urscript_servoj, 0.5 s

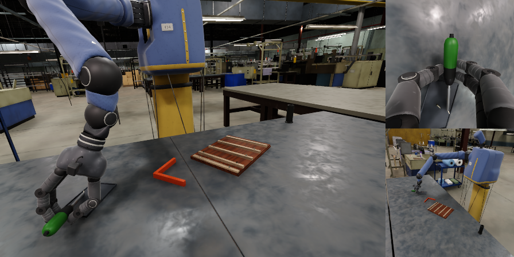R joints 85 35 -124 72 -64 -23 -128, 888 -506 47, 17 -48 -86, -20 -87 45, 23, tips 0 -23 176, 15 22 177, -15 23 177. Torso joints 843. Base. Camera 1343 -292 374, -91 27 -31, 30 95 -6
servoj([1.4781, 0.6053, -2.1685, 1.2627, -1.1228, -0.3964, -2.2358])
rq_move(217)
set_thumb([0.000, -0.023, 0.176])
set_index([0.015, 0.022, 0.177])
set_middle([-0.015, 0.023, 0.177])
set_torso([0.843])
set_base([0.000, 0.000, 0.0000])

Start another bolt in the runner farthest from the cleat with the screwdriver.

servoj([1.4763, 0.6154, -2.1607, 1.2852, -1.1560, -0.3954, -2.1867])
rq_move(242)
set_thumb([0.000, 0.002, 0.165])
set_index([0.015, 0.003, 0.170])
set_middle([-0.015, 0.005, 0.171])
set_base([0.000, 0.000, 0.0002])
